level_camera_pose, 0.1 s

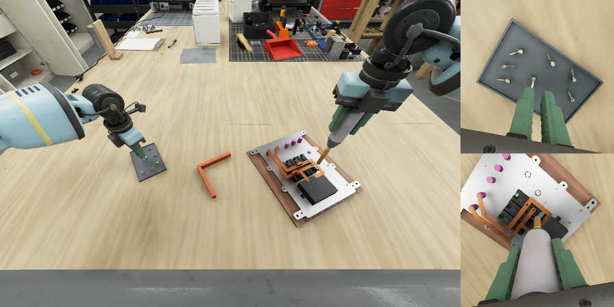R 273 289 305, 0 100 0, 98 0 -22, 36. L -313 470 368, 3 100 -2, 79 -4 -61, 10. Base. Head 0 52. Camera 520, 0 79 61, 100 0 0
R568572326500600500598500478036 L422617342503600498579496439010 B500500500 E500500

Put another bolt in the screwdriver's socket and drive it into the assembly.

R569578326500600500598500478020 L420622342501600500581499442010
